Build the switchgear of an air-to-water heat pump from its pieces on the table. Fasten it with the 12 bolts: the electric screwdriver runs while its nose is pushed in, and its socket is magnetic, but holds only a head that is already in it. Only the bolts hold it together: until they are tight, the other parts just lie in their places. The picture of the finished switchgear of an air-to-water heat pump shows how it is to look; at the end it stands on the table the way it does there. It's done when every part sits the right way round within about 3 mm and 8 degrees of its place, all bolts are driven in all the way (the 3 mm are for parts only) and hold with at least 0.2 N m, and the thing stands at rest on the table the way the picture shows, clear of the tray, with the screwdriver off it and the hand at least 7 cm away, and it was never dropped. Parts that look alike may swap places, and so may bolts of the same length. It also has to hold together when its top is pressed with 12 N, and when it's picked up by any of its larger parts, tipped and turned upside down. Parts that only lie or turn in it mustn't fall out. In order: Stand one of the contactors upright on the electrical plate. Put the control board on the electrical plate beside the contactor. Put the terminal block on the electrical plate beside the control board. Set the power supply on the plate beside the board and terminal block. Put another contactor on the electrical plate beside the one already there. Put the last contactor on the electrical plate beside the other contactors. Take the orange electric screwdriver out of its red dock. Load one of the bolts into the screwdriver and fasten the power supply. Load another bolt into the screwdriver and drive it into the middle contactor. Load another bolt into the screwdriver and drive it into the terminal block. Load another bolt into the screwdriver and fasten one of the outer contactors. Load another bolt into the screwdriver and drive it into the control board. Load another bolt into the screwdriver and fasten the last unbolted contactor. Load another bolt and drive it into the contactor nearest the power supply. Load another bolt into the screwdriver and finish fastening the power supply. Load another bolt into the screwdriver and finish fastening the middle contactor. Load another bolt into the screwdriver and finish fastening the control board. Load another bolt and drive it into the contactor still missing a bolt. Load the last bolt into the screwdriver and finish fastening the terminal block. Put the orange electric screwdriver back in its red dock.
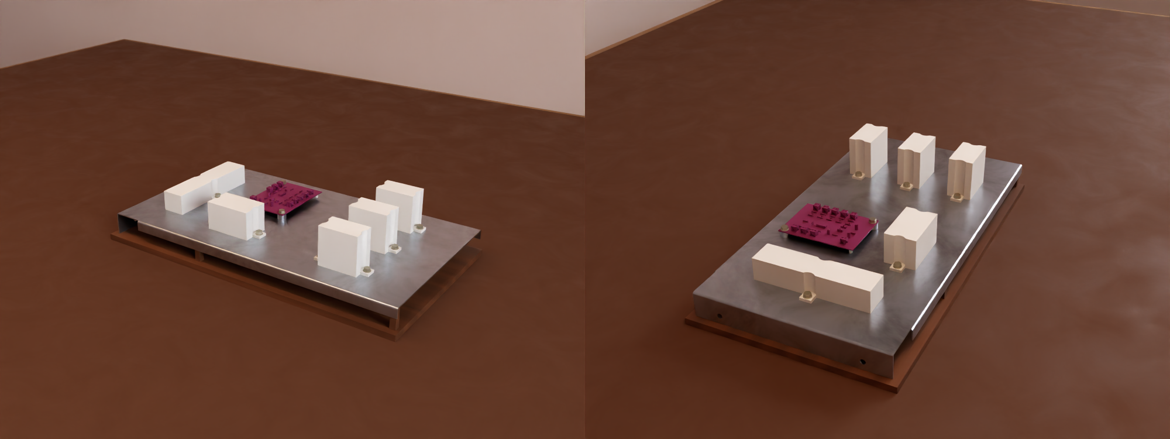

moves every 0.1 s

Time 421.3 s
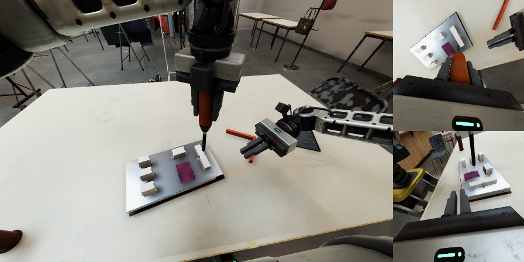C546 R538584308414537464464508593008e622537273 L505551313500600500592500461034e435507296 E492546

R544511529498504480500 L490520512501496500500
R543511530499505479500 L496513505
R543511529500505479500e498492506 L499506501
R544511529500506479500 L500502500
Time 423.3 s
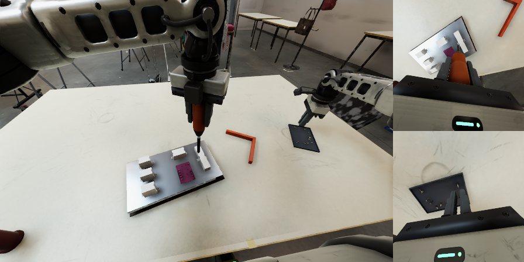C546 R624607364500600500534500594008e605536296 L502559316500600501593500464034e432512297 E492546

hold
hold
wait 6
L500498500
R500499500
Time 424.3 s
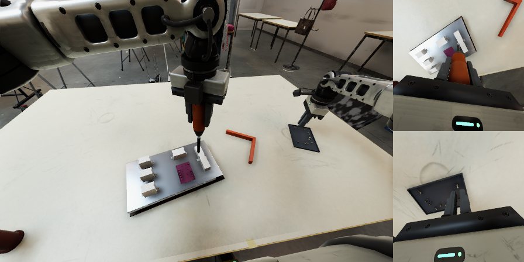C546 R624608364500600500534500594008e605536296 L502559316500600501593500464034e432512297 E492546

Re501504500 Le501504499
Re502508499 Le502507498
Re503509498 Le503508497
Re504509498 Le503509495
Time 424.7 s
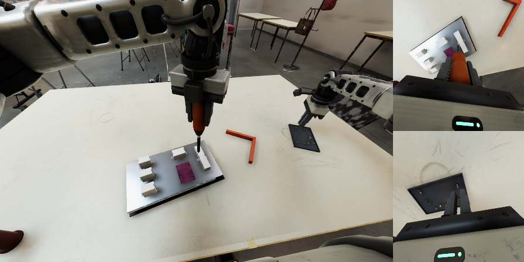C546 R624606364500600500534500594008e606537295 L502558316500600501593500465034e433512297 E492546

Le503509495
R499499500
R500500500 L500499500e502504497
hold
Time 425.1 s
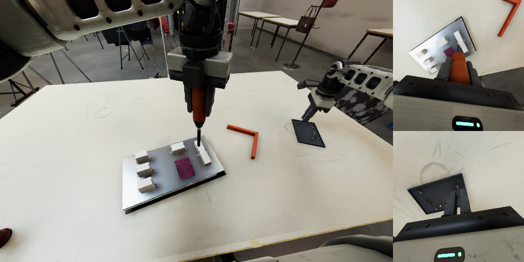C546 R624598364500600501534499594008e607533294 L502550316500600501593500464034e434508296 E492546

hold
hold
hold
hold
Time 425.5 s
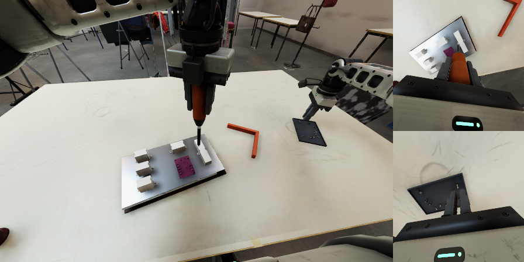C546 R624598364500600500534500594008e608533294 L502549316500600501593500464034e434507295 E492546

hold
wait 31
L499502499
L499507499
L500513499
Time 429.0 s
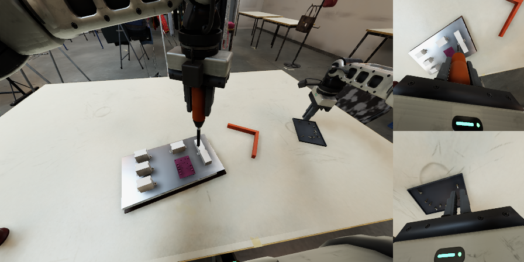C546 R624598364500600500534500594008e607533294 L502551316500600501593500464034e433508296 E492546

L500516499
L500516499
L500512500
L501508500
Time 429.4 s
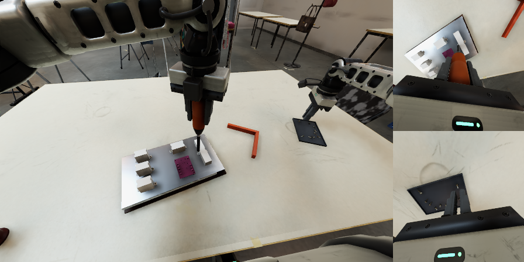C546 R624598364500600500534500594008e607533294 L502558316500600501593500465034e432511297 E492546

L500505500
L500503500
L500501500
L500501500
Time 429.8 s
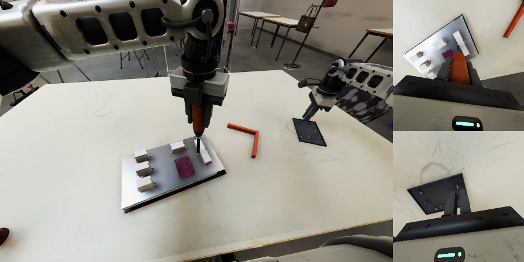C546 R624598364500600500534500594008e607533294 L502560316500600501593500464034e432512297 E492546

L500501500
hold
hold
L500499500
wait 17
R500501500 L500502500
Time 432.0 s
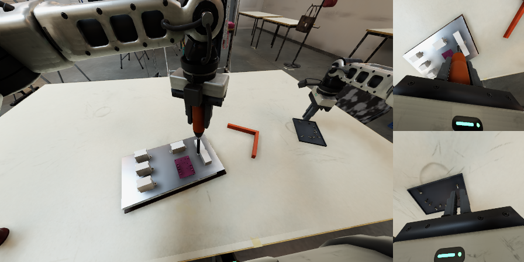C546 R624598364500600500534500594008e607533294 L502560316500600501593500464034e432513297 E492546

R500503500500501500500 L500505500
R500506500500502500500 L500506500
R500508500500502501500 L500506500
R500509499 L500506500
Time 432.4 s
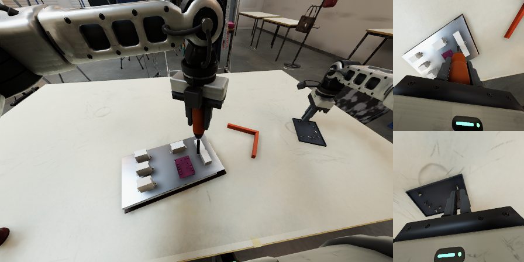C546 R624600364500600500536500593008e607534295 L502562316500600501593500464034e432514297 E492546

R501508499499501500500 L500505500
R501507500 L500505500
R500506501
R499504501
